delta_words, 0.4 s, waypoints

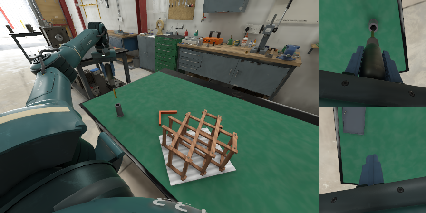R 462 302 -5, 0 100 0, 38 0 93, 0. L -283 265 635, 0 100 0, -95 0 -31, 35. Base. Head 42 38. Camera 575, 0 62 79, 100 0 0

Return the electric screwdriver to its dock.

R right 0 tipaway 0 L left 3 down 24 away 1 tipaway 0 close 34 E500500
